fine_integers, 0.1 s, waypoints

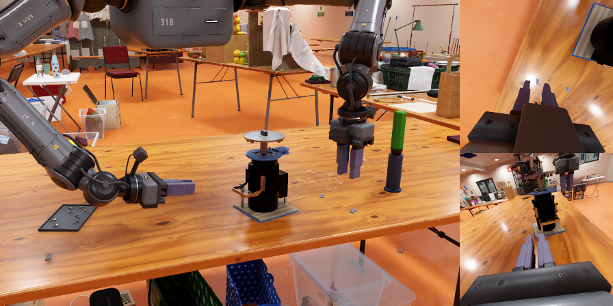R 259 -120 845, 12 98 -15, 99 -13 0, 12. L 477 201 884, 0 0 -100, -100 -3 0, 26. Base. Camera 1160 -602 1236, -79 53 -29, 56 83 -1
25857,-11965,84549,-14180,-12481,-12201,1156,47725,20109,88380,-22588,21828,103,2629,0,0,0

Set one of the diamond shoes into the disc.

25860,-12005,84588,-14171,-12542,-12224,1156,47233,22122,86190,-24179,20020,-43,2334,11,37,-9
